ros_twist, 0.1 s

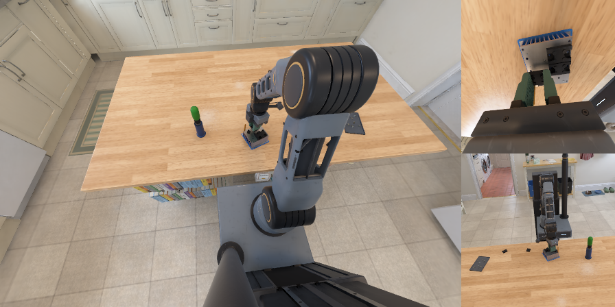R 442 -3 80, 1 0 -100, -93 -36 -1, 20. Base. Camera 4 159 654, 47 -5 -88, -11 -99 0

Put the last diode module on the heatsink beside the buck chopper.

twist: {linear: {x: 0.001, y: 0.000, z: -0.013}, angular: {x: 0.00, y: 0.00, z: 0.00}}
gripper: {position: 0.000}
cmd_vel: {linear: {x: 0.000, y: 0.000}, angular: {z: 0.00}}
